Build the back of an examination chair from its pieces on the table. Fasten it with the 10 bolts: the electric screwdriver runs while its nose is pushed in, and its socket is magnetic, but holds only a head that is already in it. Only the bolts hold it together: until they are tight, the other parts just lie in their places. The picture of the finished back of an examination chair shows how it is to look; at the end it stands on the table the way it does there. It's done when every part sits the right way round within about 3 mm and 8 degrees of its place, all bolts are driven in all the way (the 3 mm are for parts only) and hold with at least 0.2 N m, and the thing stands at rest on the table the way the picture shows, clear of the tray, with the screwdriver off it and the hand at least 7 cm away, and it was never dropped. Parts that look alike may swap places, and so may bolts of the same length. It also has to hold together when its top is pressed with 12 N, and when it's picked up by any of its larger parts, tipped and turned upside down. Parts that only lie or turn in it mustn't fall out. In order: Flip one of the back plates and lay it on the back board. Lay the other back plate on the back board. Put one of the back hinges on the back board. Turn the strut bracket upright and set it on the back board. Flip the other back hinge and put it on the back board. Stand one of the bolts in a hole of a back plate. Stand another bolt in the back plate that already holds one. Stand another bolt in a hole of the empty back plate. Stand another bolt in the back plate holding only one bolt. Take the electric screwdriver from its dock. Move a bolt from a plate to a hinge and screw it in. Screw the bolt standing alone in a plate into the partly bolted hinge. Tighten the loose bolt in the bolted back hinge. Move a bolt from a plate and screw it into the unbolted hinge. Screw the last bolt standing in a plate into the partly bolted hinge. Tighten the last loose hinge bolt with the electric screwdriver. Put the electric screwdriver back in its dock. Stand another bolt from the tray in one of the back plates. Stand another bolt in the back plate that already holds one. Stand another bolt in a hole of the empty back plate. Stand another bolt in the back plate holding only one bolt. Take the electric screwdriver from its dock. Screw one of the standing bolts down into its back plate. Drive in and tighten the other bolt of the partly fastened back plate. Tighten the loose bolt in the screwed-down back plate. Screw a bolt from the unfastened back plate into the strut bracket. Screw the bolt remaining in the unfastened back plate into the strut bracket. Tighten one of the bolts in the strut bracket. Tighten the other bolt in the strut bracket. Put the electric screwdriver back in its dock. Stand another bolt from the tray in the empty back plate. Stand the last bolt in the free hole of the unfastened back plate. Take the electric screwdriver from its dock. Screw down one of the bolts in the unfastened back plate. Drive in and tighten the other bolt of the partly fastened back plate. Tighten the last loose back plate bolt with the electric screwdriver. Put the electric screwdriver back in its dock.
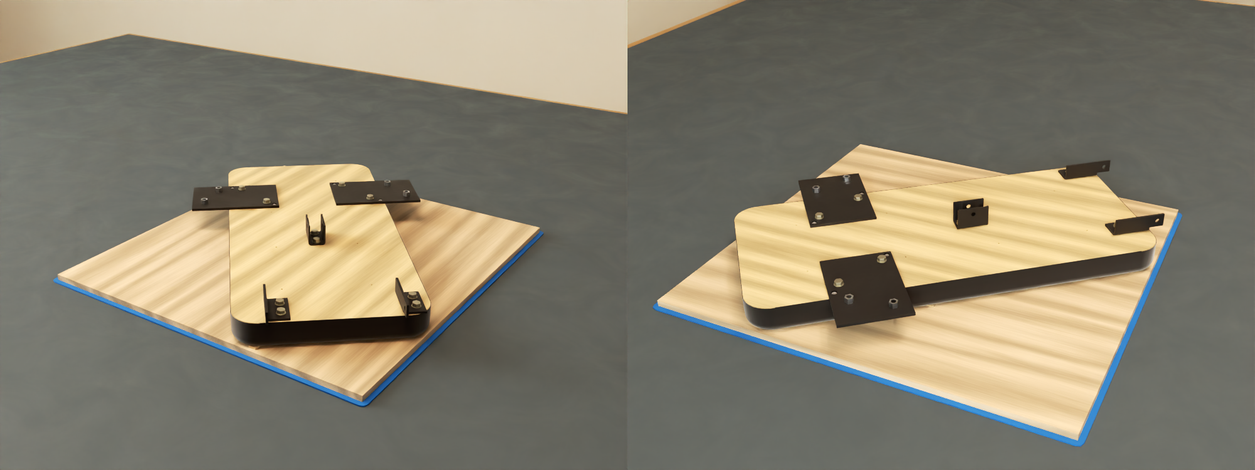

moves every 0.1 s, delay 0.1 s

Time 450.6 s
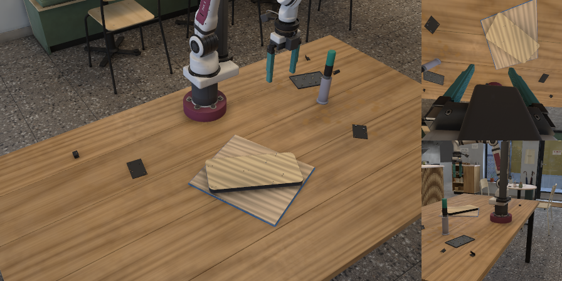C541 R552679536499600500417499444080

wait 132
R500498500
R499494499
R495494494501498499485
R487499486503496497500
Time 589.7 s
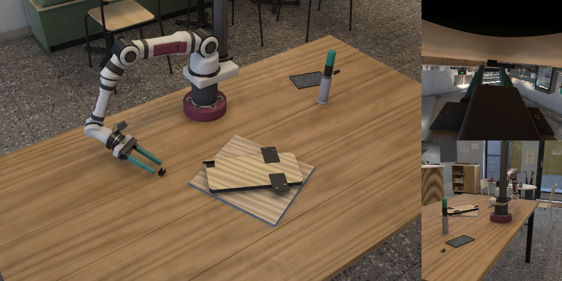C541 R455751515585534461542500591034

R506484504498488508500
R510489504498485509500
R509493504499485510500
R507495503499485510500
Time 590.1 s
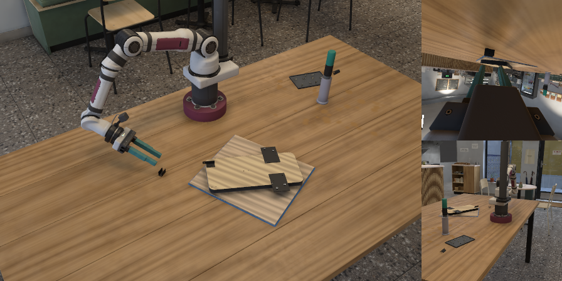C541 R457745517586545475525507597024

R506496503498485510500
R506497503498485510500
R505497503498485510500
R503498502497485510500
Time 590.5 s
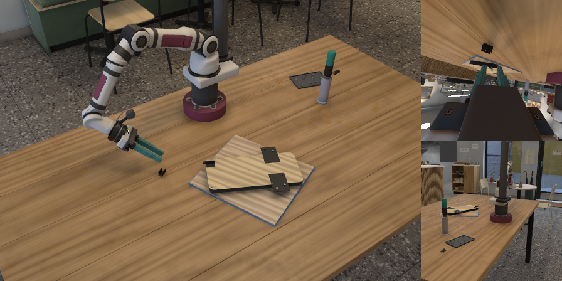C541 R460743518581558493501511599024

R502499501497485510500
R501499500497485510500
R500500500497484510500
R499499499497485509500
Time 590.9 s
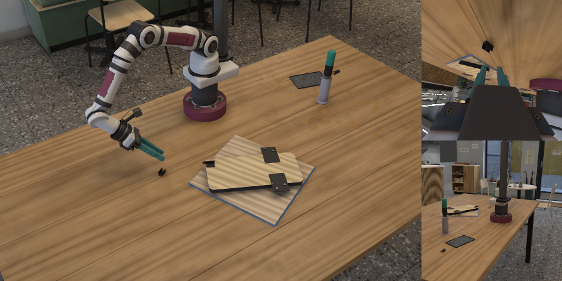C541 R460743519571570508476514596024

R499499498497485509500
R498499496497485510500
R497498495497485510500
R496498494496485510500
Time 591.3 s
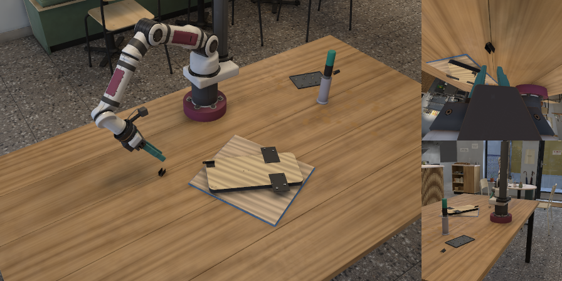C541 R459742517557580519453513587024

R496499493496485510500
R495499492496485509500
R495499491496485509500
R495499489496485509500
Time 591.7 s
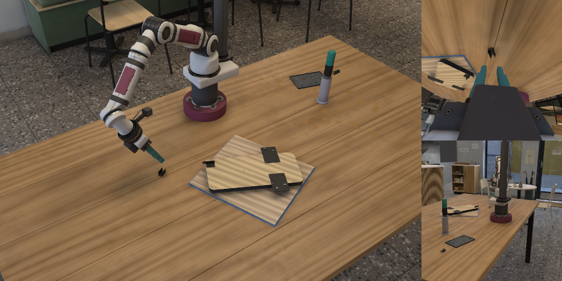C541 R457742514540588525432510573024

R496498488496485509500
R496499488495485509500
R496501489495486509500
R497506490496488508500
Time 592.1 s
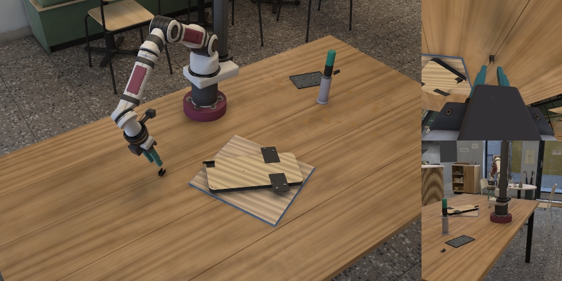C541 R455741509522594526416504555024

R498511492497491506500
R499513496498494504500
R500513499499497502500
R501508500
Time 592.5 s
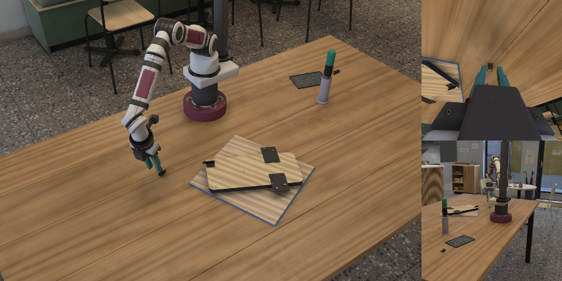C541 R454745506511596525410499544024

hold
R500500500
hold
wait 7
R501501501
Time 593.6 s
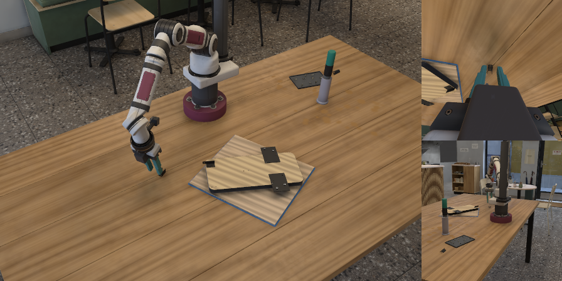C541 R454747506511596525410499544024

R502502503
R504504506
R506507509
R506510510500499500500
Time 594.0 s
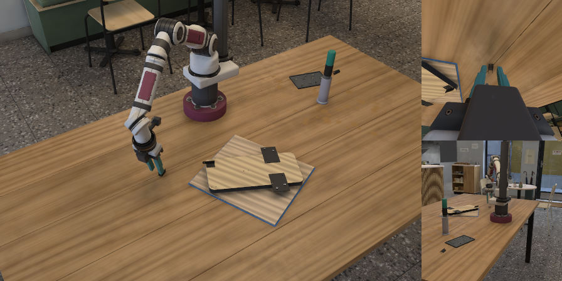C541 R456749508510596525410499544024

R506512511
R506513510
R505512507
R503509504
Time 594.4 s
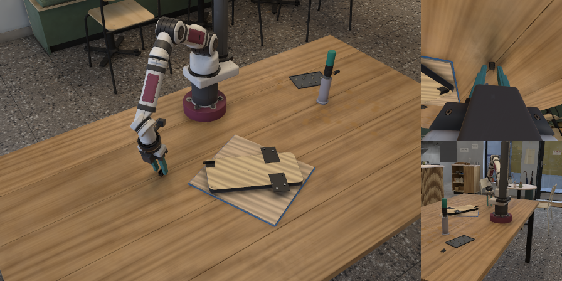C541 R458754512510596525410499543024

R501507502
hold
R500501500
R500500500500500500476
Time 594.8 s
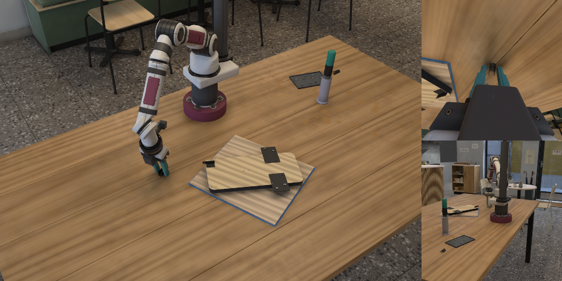C541 R459757513510596525410499543024

hold
hold
hold
hold
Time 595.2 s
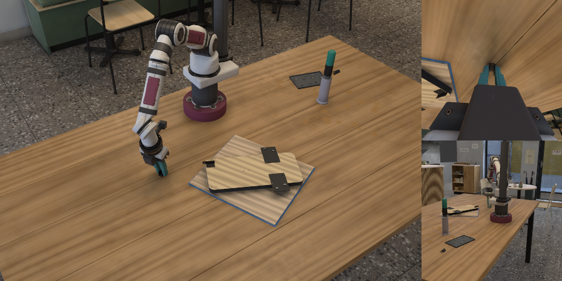C541 R459757513510596525410499543013

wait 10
R500497499
R501493499
R505487498499502500500
R510481497499504500500
R520479494499508501500
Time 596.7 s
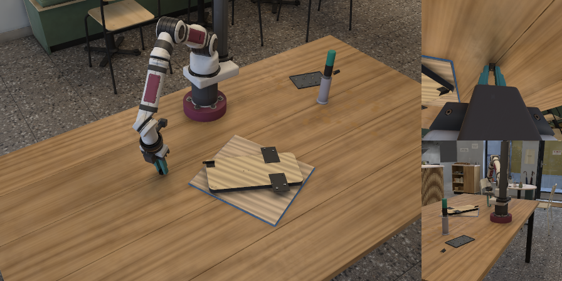C541 R459755513510596524410499543013

R531480490499512501500
R539484488498515500500
R543488488498516500500
R544490491498517499500
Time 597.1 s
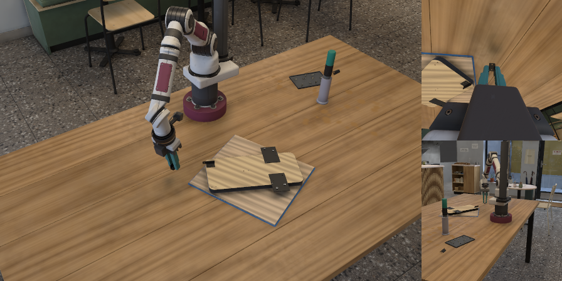C541 R472745509512597520419498558013

R545491493498518499500
R545493495499518499500
R544494496500517498500
R544496497500517498500
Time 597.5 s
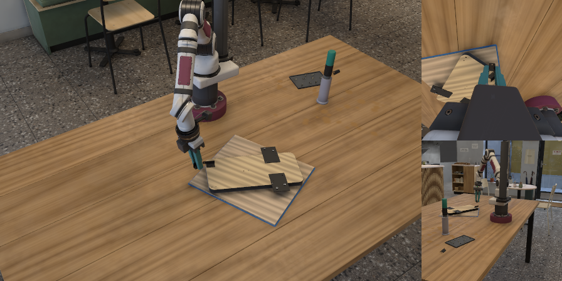C541 R490742506515598514434499575013

R544498499500518498500
R543500503500518497500
R541500505500517497500
R539502507501516497500
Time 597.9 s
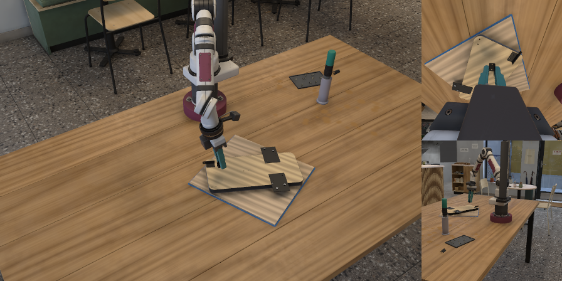C541 R512740505520598509459500591013

R535504508502516497500
R528508507502514497500
R522514506501510497500
R514515504500506498500
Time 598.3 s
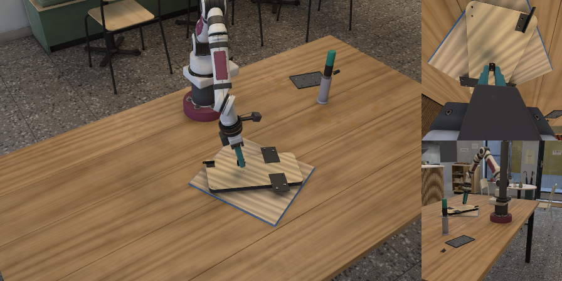C541 R525741508524597506479499598013

R506513503500503499500
R502507501
R500503501
hold
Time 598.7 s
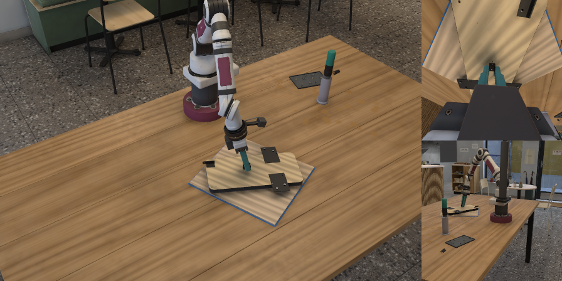C541 R531747509527596504487499599013

R500500500
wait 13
R499501500
R498502500
R499502500
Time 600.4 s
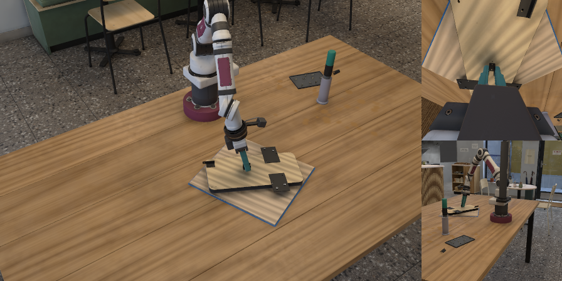C541 R530748510527596504487499599013

R500502499
R500503499
R500504500
R500504500
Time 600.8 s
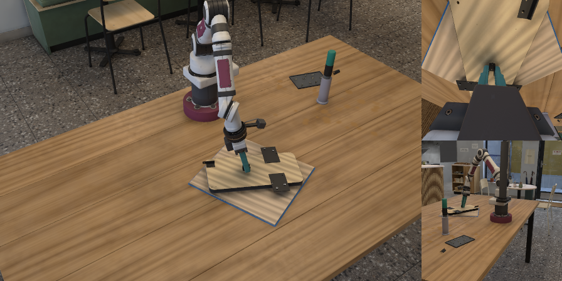C541 R530748509527596505487499599013

R500504500
hold
hold
hold
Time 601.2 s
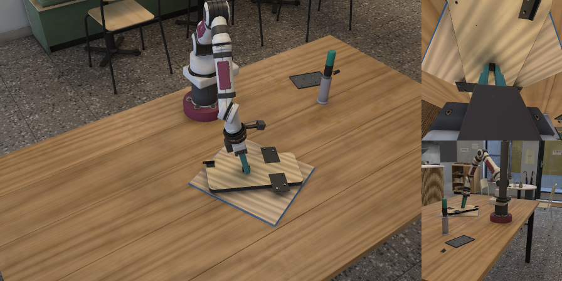C541 R530750509527596504487499599013

hold
hold
R500501500500500500515
R500501500500500500511
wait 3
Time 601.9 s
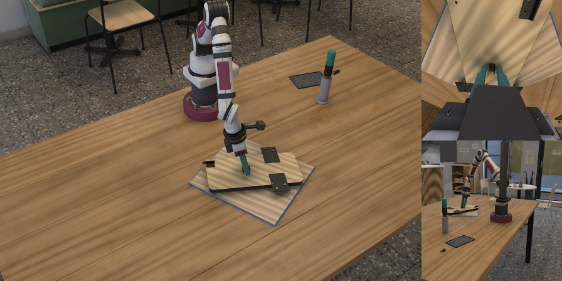C541 R530750509527596504487499599024

R499497500
R498493500
R494488500500501500500
R490484499
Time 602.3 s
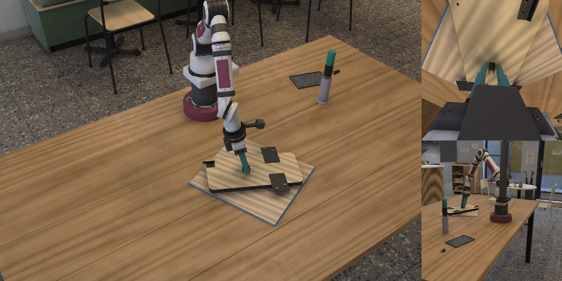C541 R529748509527596504487499599024

R488484499
R487487499
R489491499
R492493499
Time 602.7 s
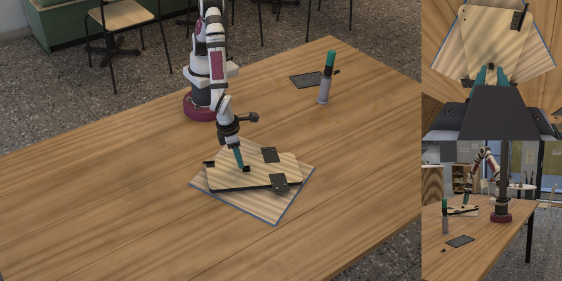C541 R524742509527596504488500599024

R495496499
hold
hold
hold
hold
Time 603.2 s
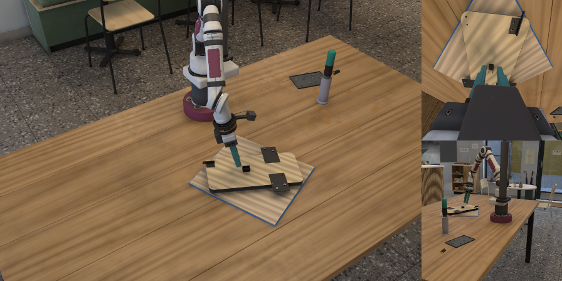C541 R522740509527596504487499599024

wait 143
R500499500
R501496500
R501491500500500500508
R502485500500499500500
R504478499500498500500
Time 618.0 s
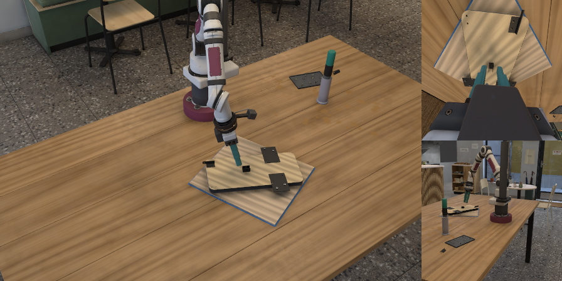C541 R523739509527596504488499599024

R507468498500496500500
R511459497499493500500
R517455497498490500500
R522457498497487500500
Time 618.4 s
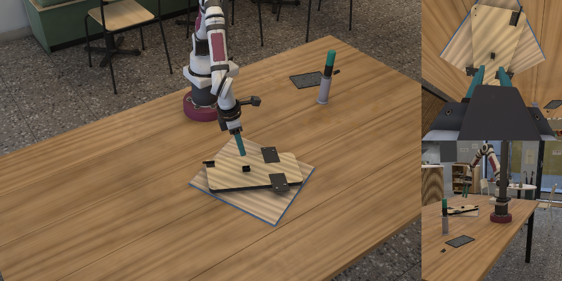C541 R525727508526596505483500599032

R527463501497484500500
R531471503497482499500
R533481504496482499500
R533488504496482500500
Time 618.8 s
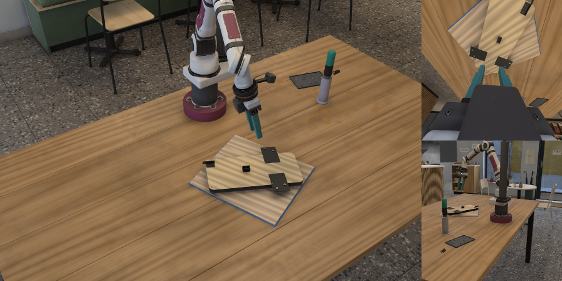C541 R535710508525597505463505593032

R533492504496482499500
R533495505496482499500
R533498507496482499500
R533499508496482499500
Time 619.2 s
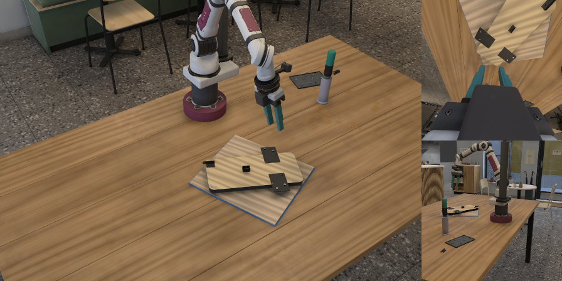C541 R551704510523597506437510577032

R533499509496482499500
R533500511496483498500
R533502512496483498500
R533502512496482498500
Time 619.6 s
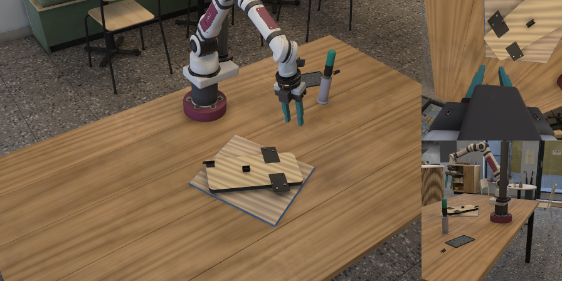C541 R563704514521597506420514559032

R534501513496482498500
R535501515496482498500
R533501517497483498500
R532501518497483499500
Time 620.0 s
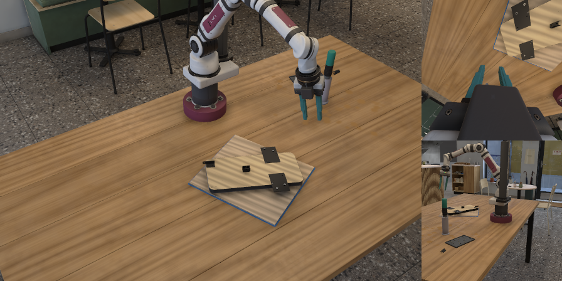C541 R579705520522597506407519531032

R531500519496482498500
R530500521496482498500
R529501522496483498500
R529501523496483498500
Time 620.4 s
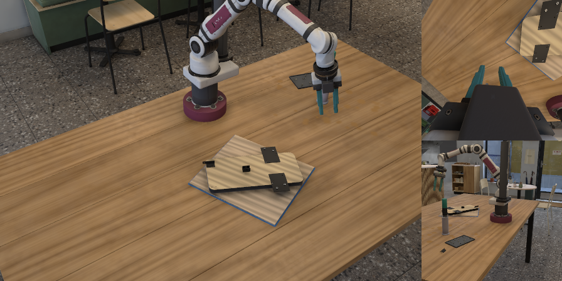C541 R592705528521598506402521504032

R529501525497482498500
R529500527497482497500
R528501529496483497500
R527501530496483498500
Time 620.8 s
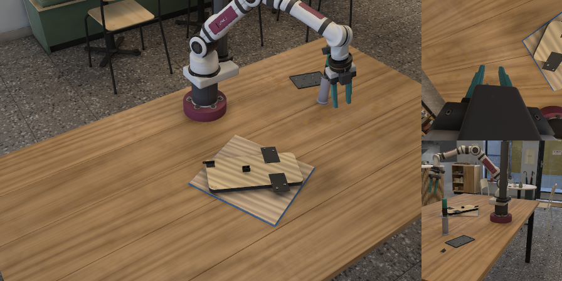C541 R603706537521597506405522479032

R526501531497482498500
R524501531497482497500
R524501532497482497500
R524501534497483498500
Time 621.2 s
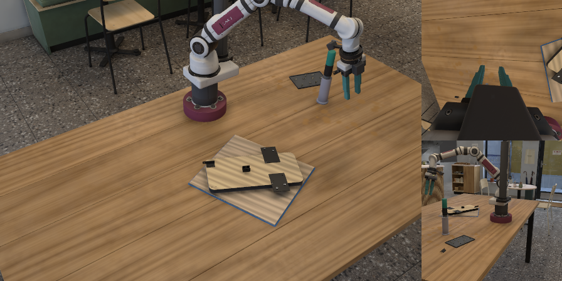C541 R616706552523597506416523451032

R522500536497483498500
R521499537497482497500
R520500537497482497500
R519501537497483497500
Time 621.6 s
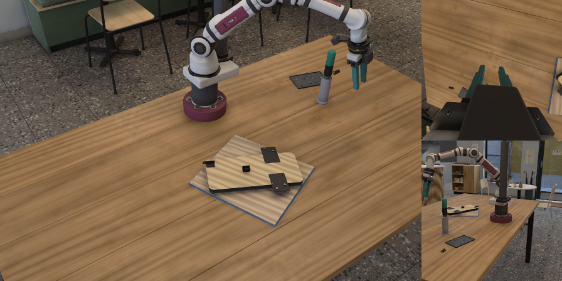C541 R626707567524597507433522429032

R518501538497483497500
R517500540497482497500
R514500542497482496500
R512500543497483496500
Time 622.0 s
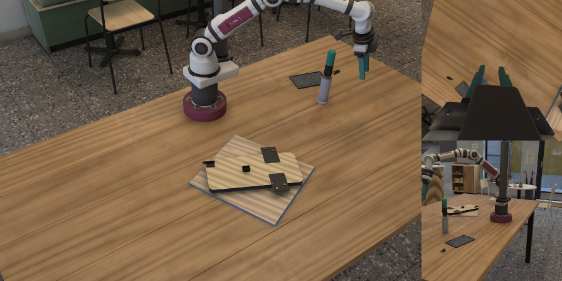C541 R634707584525596509455519413032

R512499543497483497500
R512499543497482497500
R510501545497482497500
R508503546498483496500
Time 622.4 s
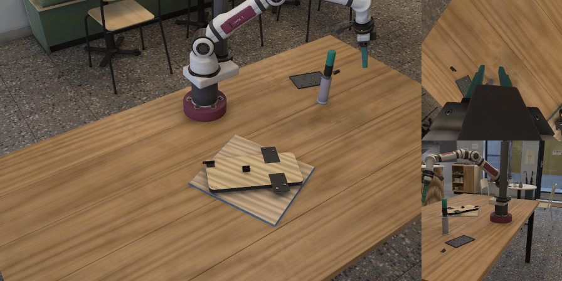C541 R639707600526596510478516404032

R506503546498483496500
R505503547497483496500
R502504547497483496500
R499507548498482497500
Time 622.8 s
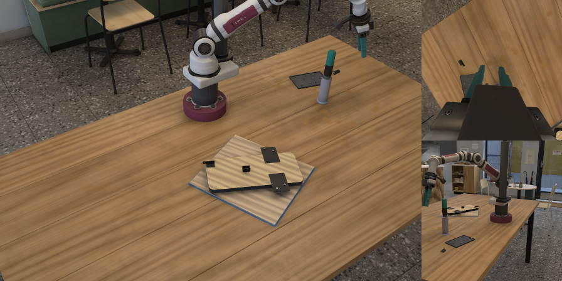C541 R642708620528595513505512401032

R498511549498482497500
R497514550498483496500
R495518548498483496500
R494523545498484496500
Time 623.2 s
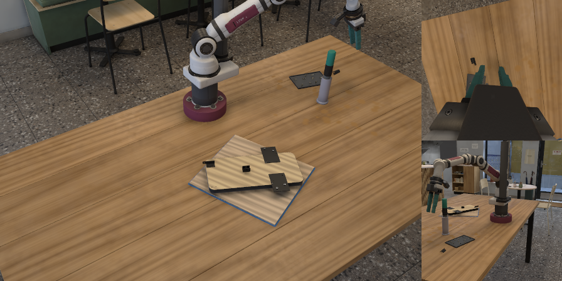C541 R642713644529594516535505406032

R495532539498486496500
R496538533499488497500
R496541526500490498500
R497541519500493498500
